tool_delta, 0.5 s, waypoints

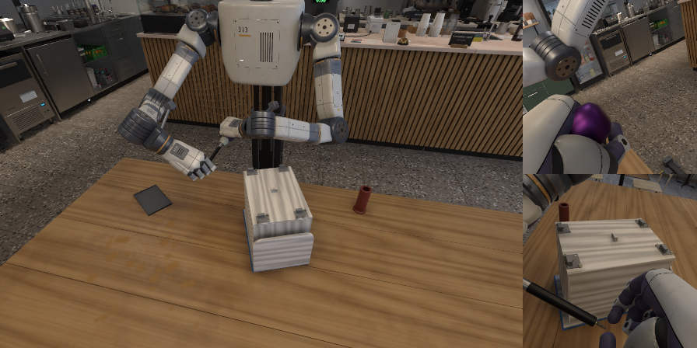R -176 481 628, 20 90 38, 88 0 -47, 3, tips 18 34 106, 18 60 108, 6 43 73, -10 40 65, -21 38 58. L -102 476 813, -13 87 47, 83 36 -43, 0, tips 36 -65 102, 20 -36 71, 5 -35 70, -9 -32 63, -22 -31 61. Base. Camera 712, 0 62 79, 100 0 0

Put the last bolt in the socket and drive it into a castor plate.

R495499496500500500501t500500500i500500500m501500501r500500501l500501501 L518499500500500500500t498495497i502493481m501490487r499490492l499490488 B500500500
